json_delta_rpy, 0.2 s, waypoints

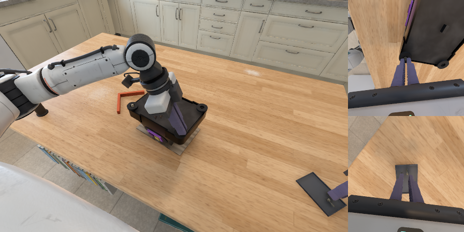R 491 -327 52, 0 0 -100, -59 81 0, 16. L 445 147 151, 11 -35 -93, 97 23 2, 7. Base. Head 25 47. Camera 142 34 557, 62 29 -73, 42 -91 0

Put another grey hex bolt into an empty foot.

{"right": {"position": {"x": -13.5, "y": -10.0, "z": -13.3}, "rotation": {"roll": 0.0, "pitch": 0.0, "yaw": 3.5}}, "left": {"position": {"x": 0.0, "y": 0.1, "z": -0.4}, "rotation": {"roll": 0.1, "pitch": 0.0, "yaw": 0.0}, "grip": 0.00}}
